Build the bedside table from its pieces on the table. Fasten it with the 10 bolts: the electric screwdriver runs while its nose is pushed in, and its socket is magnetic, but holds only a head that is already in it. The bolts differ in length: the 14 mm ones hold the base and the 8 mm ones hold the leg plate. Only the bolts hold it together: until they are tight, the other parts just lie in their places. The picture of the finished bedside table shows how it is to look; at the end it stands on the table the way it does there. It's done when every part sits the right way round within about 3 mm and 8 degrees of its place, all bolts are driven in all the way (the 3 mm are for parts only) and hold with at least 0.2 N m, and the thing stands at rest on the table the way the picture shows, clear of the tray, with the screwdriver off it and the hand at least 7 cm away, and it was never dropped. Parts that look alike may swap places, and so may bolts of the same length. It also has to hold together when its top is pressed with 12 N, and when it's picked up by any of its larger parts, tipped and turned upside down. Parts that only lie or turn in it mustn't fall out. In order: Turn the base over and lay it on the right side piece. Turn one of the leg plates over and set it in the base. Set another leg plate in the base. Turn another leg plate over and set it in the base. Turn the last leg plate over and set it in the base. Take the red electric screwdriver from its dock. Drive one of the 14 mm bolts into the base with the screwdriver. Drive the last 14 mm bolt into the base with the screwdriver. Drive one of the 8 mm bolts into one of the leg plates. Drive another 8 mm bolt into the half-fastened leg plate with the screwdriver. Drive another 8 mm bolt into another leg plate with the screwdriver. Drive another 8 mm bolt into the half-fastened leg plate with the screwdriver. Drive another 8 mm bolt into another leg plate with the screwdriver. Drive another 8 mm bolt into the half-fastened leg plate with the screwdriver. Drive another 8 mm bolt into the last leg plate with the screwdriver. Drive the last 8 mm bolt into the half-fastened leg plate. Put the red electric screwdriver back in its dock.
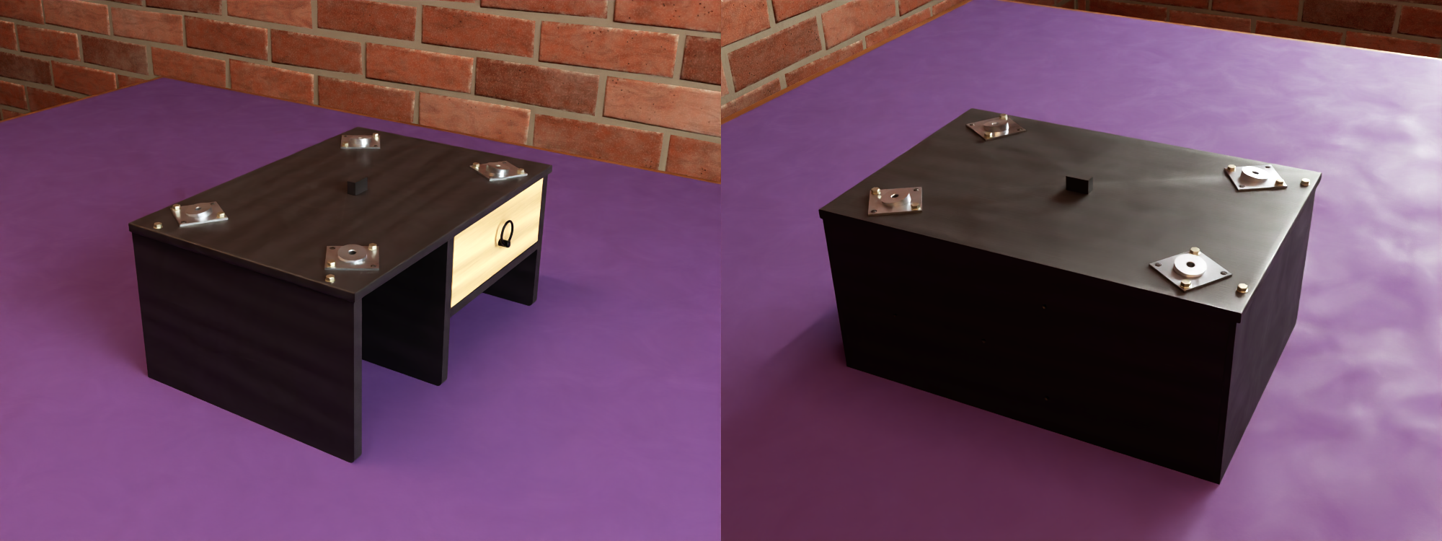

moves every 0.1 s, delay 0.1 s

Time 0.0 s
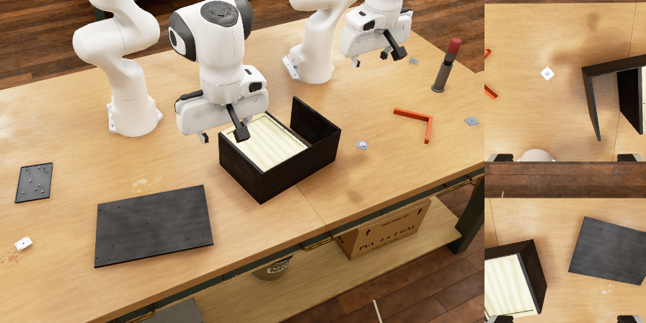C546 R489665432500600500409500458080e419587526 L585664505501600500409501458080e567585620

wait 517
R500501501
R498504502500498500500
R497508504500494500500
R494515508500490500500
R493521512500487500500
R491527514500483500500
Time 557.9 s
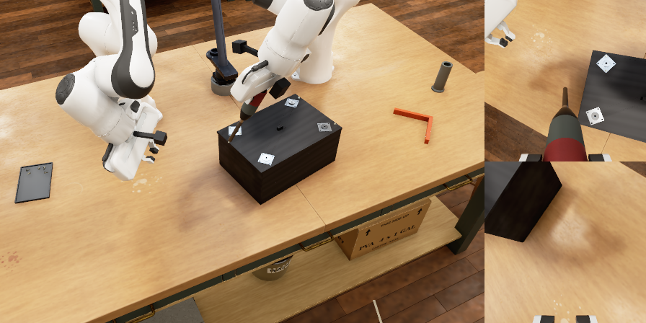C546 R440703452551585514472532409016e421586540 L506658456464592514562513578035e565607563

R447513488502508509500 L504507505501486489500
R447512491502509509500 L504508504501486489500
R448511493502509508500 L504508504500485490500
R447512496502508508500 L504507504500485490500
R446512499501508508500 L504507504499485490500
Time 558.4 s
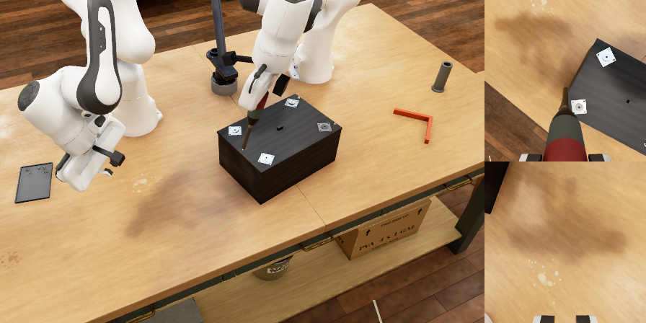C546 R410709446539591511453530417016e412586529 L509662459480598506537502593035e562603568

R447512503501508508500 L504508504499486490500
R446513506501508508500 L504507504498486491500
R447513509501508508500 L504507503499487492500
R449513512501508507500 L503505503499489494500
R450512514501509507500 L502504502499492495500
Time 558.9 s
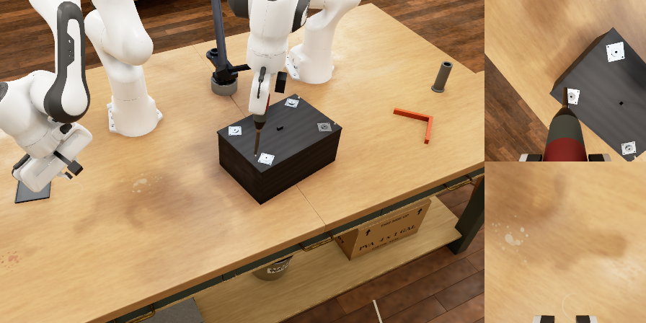C546 R385715449530595508439525425016e405586526 L511666461494600501515500599035e560601570

R450512516501509508500 L501502502499496497500
R451512519501509508500
R452513522500509508500 L500499500500499499500
R453514525500510508500
R455515527500510509500 L500499500500500500500
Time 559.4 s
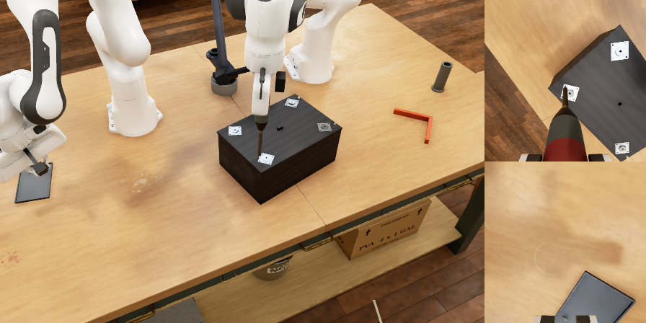C546 R360721459519598505425517436016e397587524 L511667461498600500509500600035e559601571

R458515530499511509500
R461516533499511509500 L500499500
R465517534499511509500
R471521533499510508500e476506502
R480522525499508506500
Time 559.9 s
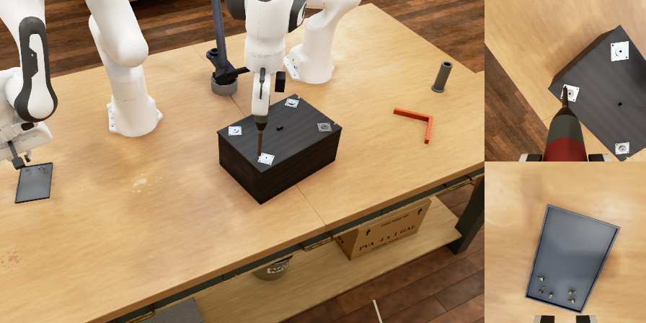C546 R339730475505600501412505452016e389589524 L511667461497600500509501600035e559601571

R487522516499505504500
R494516507
R498510503
R499504500
hold
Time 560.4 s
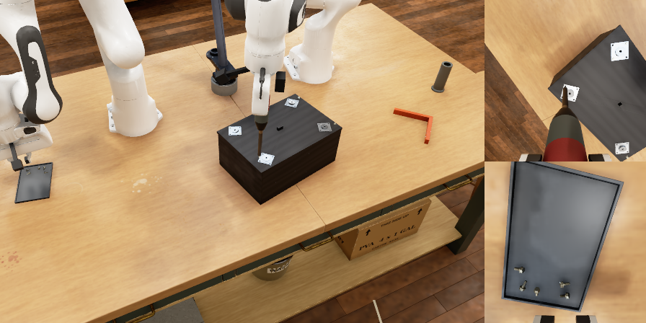C546 R335738481500600500410500457016e378592523 L511667461498600500509501600035e559601571

hold
hold
hold
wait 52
R500501499
R501506498500501500500
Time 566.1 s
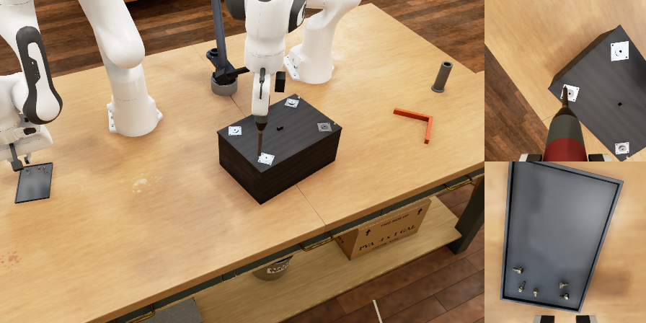C546 R334738481500600500410500457016e378593522 L511667461498600500509500600035e559601571

R502517497
R503525497500501500500
R502522498500501500500
R501511499
R500503500
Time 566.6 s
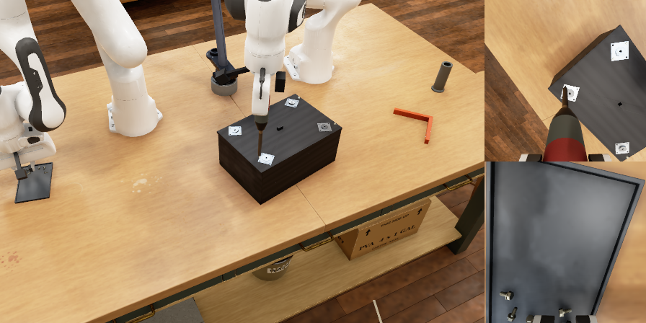C546 R335746480500600500409500459016e371598517 L511667461498600500509501600035e559600571

hold
hold
hold
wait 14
R500502500
R500503500
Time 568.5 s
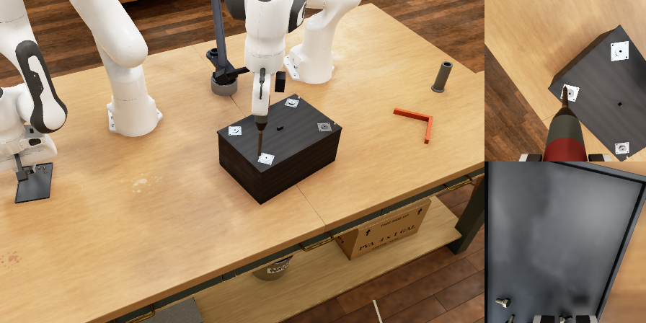C546 R335747480500600500409500459016e371598516 L511667461498600500509500600035e559601571

R500503500
R500502499
R500502500
R500502500
hold
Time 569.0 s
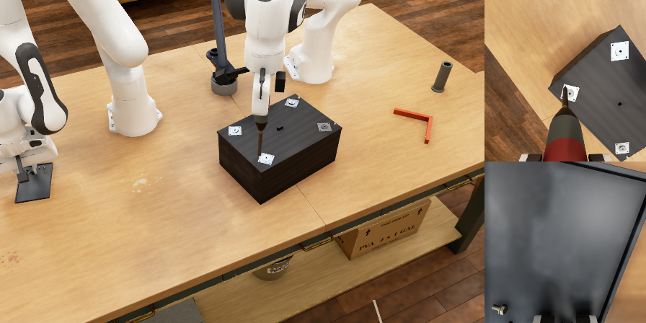C546 R336749480500600500409500459016e370599515 L511667461498600500509500600035e559601571

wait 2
R500501500500500500494
hold
R500500500
R500499500500500500504
R500500500500500500506
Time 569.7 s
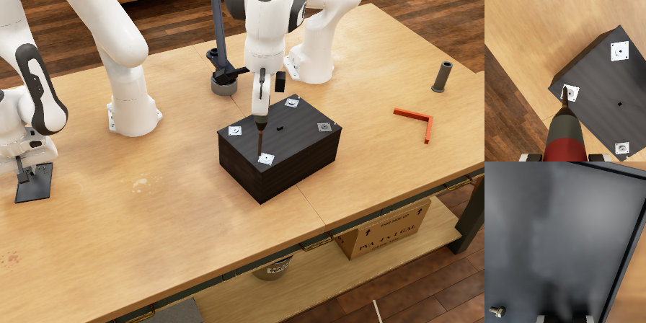C546 R336749480500600500409500459011e370599514 L511667461498600500509500600035e559601571

hold
hold
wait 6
R500499500
R500498500
R500495500
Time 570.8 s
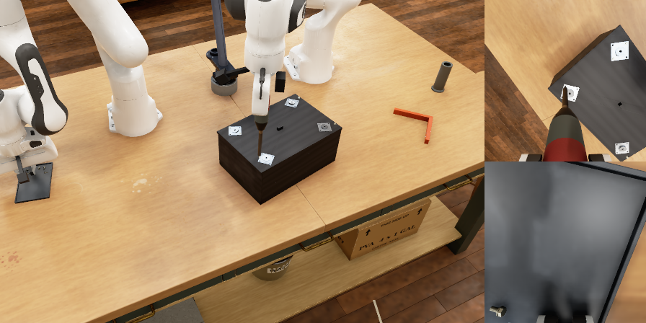C546 R336749480500600500409500459011e370599514 L511667461498600500509500600035e559601571

R500493500
R500496497
R502501495
R503504495
R501503498
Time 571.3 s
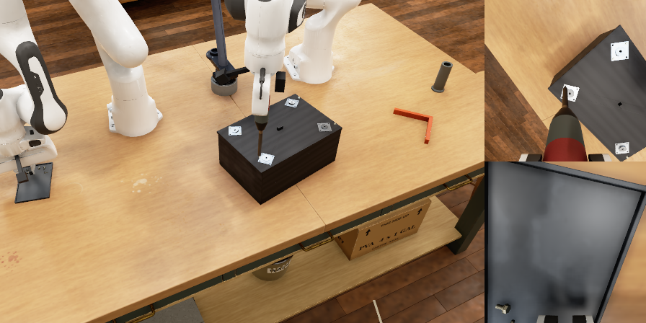C546 R336747478500600500409500459011e371598515 L511667461498600500509500600035e559601571

R500503500
R501502500
hold
R500501500
hold
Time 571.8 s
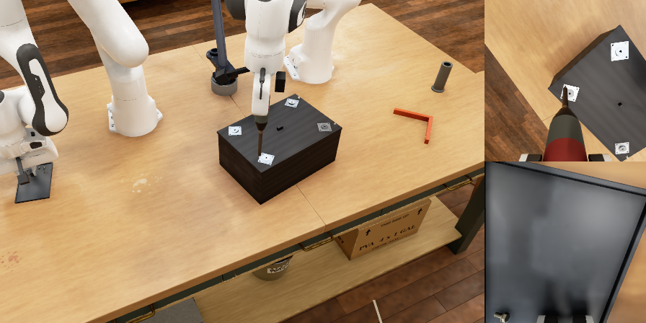C546 R336748478500600500409500459011e370599514 L511667461498600500509500600035e559601571

hold
hold
hold
hold
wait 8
R500500500500500500514
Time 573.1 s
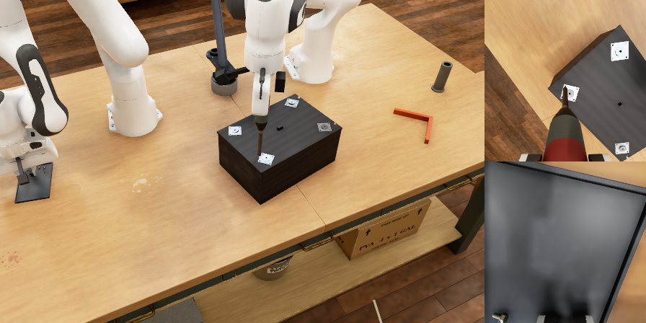C546 R336749478500600500409500459011e370599514 L511667461498600500509500600035e559601571

R500500500500500500505
hold
hold
hold
R500498500
R500495500
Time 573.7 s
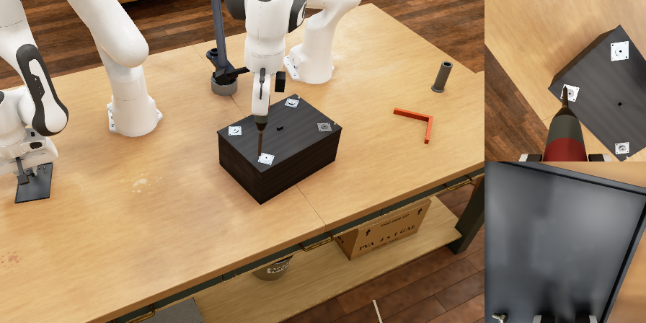C546 R336749478500600500409500459016e370599514 L511667461498600500509500600035e559601571

R500490500500498500500
R500485500500494500500
R498485499500488500500
R497490498500484501494
R498496499500482501500
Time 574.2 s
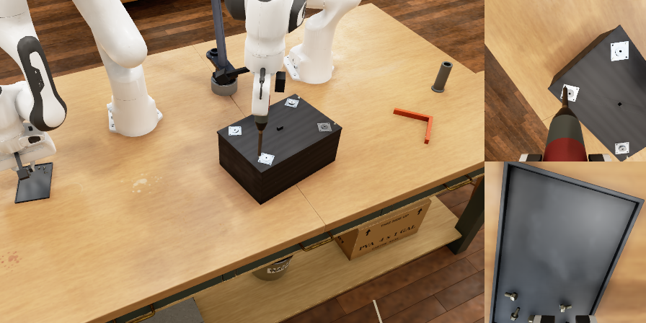C546 R336743478500600500414500448016e374596519 L511667461498600500509500600035e559601571

R498498499500482500494
R498498499500482500500
R498498499500481500500
R498498500500481501500
R498498501500482501500
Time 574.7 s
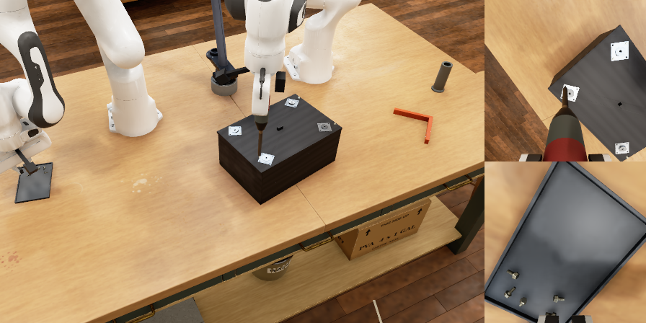C546 R335742477499600500437499422010e373595521 L511667461498600500509500600035e559601571

R499498501500482501500
R499498500500482500503
R499498500500482500503
R499497500500482501495
R499497500500482501500
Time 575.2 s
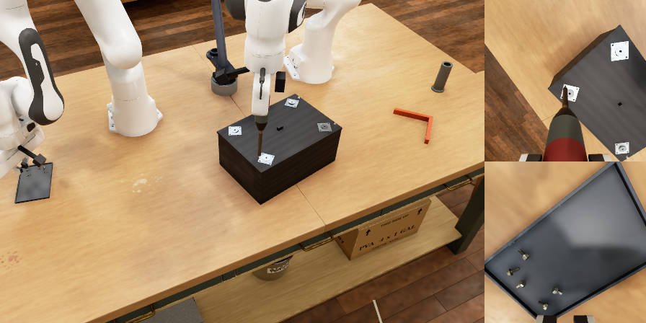C546 R334741478498600500463499407013e373595522 L511667461498600500509500600035e559601571

R499497500500482501500
R498498500500482501500
R498498499500481501500
R498498499500482500500
R498498499500482500500
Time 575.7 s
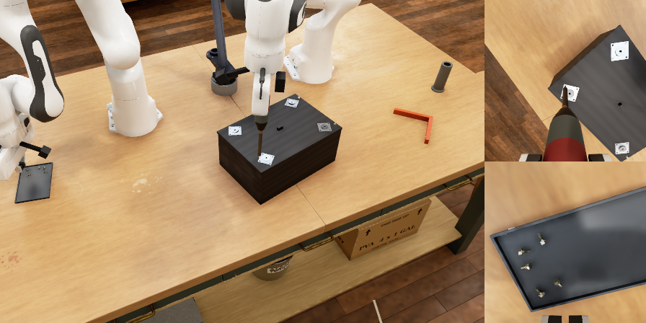C546 R333739478496600499497499400006e373595524 L511667461498600500509500600035e559601571

R498498500501482501500
R498498500501482501500
R499497500500483501500
R499498500500485501500
R500498500500489501500
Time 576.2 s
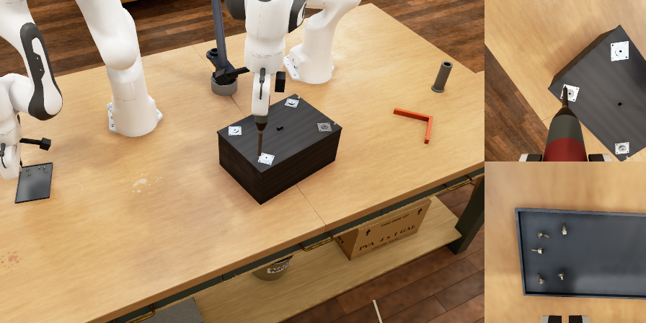C546 R333738477495600498532500405006e372594526 L511667461498600500509500600035e559601571

R499499500500493500500
hold
R500500500500499500500
hold
hold
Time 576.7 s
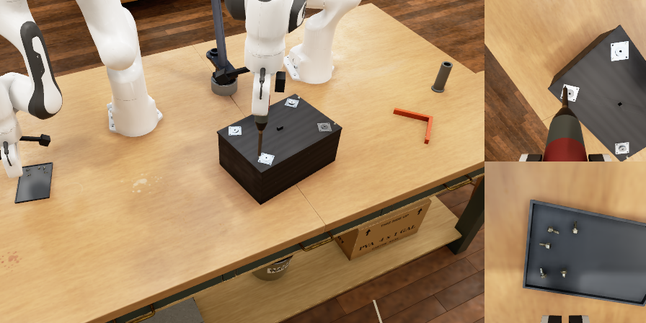C546 R332738477495600498541500409006e372594527 L511667461498600500509500600035e559601571

hold
hold
hold
hold
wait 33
R500503499
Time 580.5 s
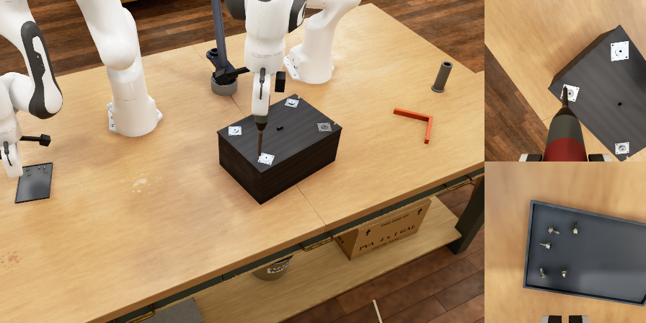C546 R332738477495600498541500409006e372594527 L511667461498600500509500600035e559601571

R501509499
R502515500500500499500
R502518501e487510487
R502518502
R501514502500500501500
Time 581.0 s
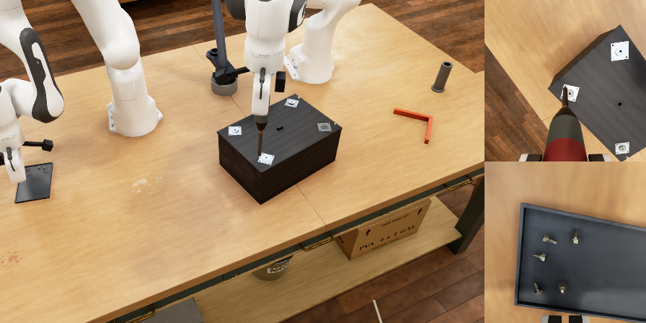C546 R333745477496600498541500409006e367598522 L511667461498600500509501600035e559600571

R500508502
hold
hold
hold
hold
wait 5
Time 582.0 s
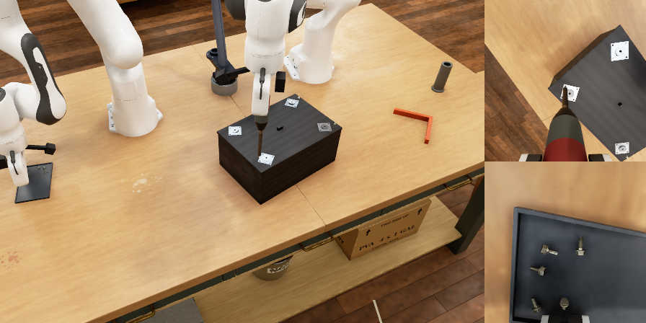C546 R333747478495600498541500409006e366600520 L511667461498600500509500600035e559601571

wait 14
R500501500
R500502500
R500503500
R500503500
R500503500
R500503500
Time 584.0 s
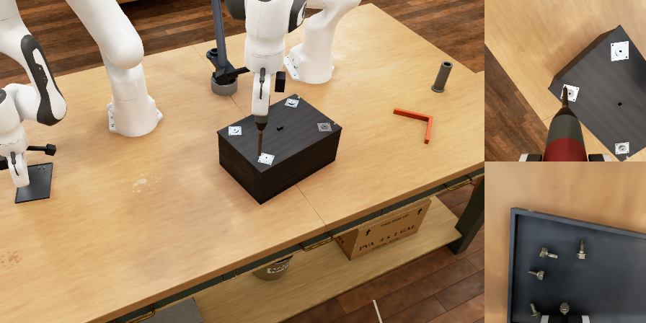C546 R333748478495600498541500409006e365600519 L511667461498600500509500600035e559601571

hold
hold
R500500500
R500500500500500500497
hold
hold
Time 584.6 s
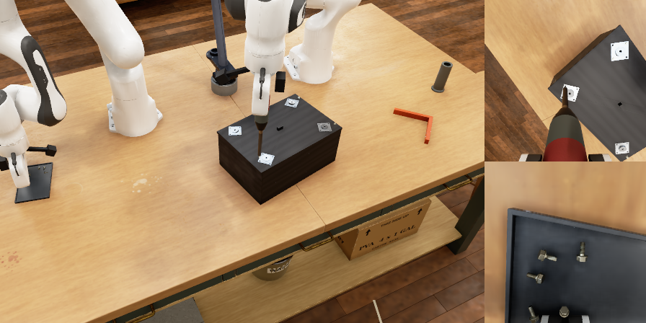C546 R333749478495600498541500409003e365601518 L511667461498600500509500600035e559601571

hold
hold
hold
R500500500500500500507
hold
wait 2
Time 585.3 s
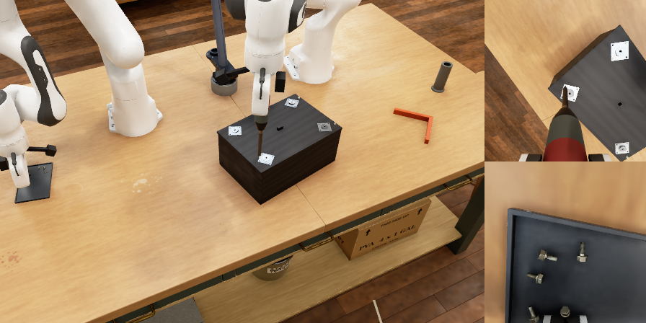C546 R333749478495600498541500409003e365601518 L511667461498600500509500600035e559601571

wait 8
R500500500500500500504
R500498501
R500494501
R500488500
R501484499
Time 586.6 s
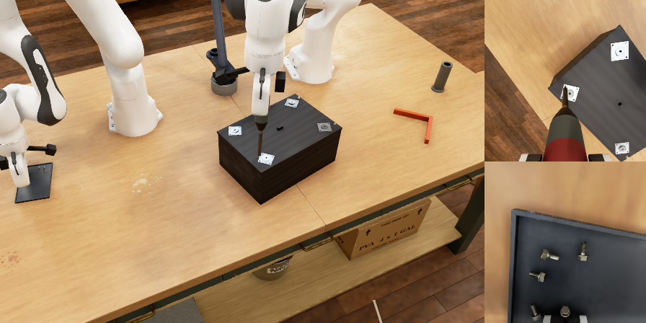C546 R333748478495600498541500409002e365600519 L511667461498600500509500600035e559601571

R501485500
R500489500
R500494500
hold
hold
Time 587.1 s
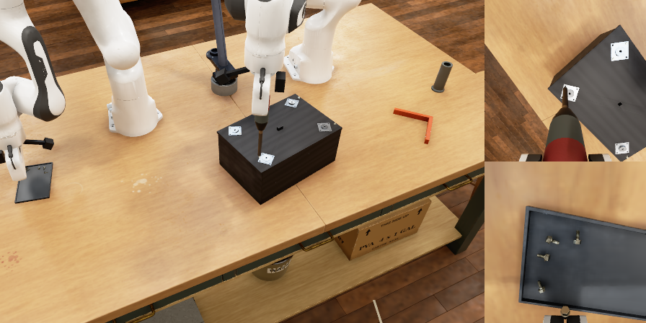C546 R333741478495600498541500409002e370596524 L511667461498600500509500600035e559601571

hold
hold
hold
hold
hold
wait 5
